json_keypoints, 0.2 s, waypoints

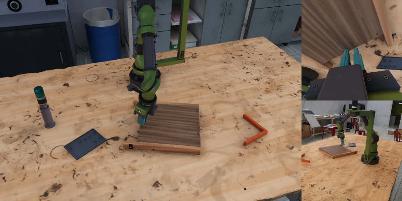R 366 -120 69, -20 -10 -97, 67 -74 -6, 13. Camera 1163 -335 857, -74 23 -64, 30 95 0
{"arm": {"points": [390.4, -108.1, 186.3, 355.2, -108.2, 70.4, 377.5, -132.7, 68.4]}}

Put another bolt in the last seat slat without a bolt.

{"arm": {"points": [385.4, -165.5, 186.2, 358.2, -159.2, 68.3, 378.6, -185.3, 66.9]}}
